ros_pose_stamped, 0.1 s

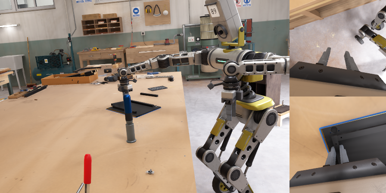R 545 -512 26, 0 0 -100, -36 93 0, 14. L 354 354 123, -1 0 -100, -85 -53 1, 45. Base. Camera 1077 1181 521, -36 -90 -26, -92 39 -8
right_pose: {position: {x: 0.5453, y: -0.5125, z: 0.0260}, orientation: {x: -0.183, y: 0.983, z: 0.000, w: 0.000}}
right_gripper: {position: 0.0139}
left_pose: {position: {x: 0.3536, y: 0.3536, z: 0.1234}, orientation: {x: 0.874, y: -0.486, z: -0.004, w: 0.002}}
left_gripper: {position: 0.0447}
base: {forward: 0.0000, left: 0.0000, turn_left: 0.000}

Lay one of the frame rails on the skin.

right_pose: {position: {x: 0.5467, y: -0.5118, z: 0.0210}, orientation: {x: -0.185, y: 0.983, z: 0.001, w: -0.002}}
right_gripper: {position: 0.0005}
left_pose: {position: {x: 0.3543, y: 0.3532, z: 0.1234}, orientation: {x: 0.874, y: -0.486, z: -0.004, w: 0.002}}
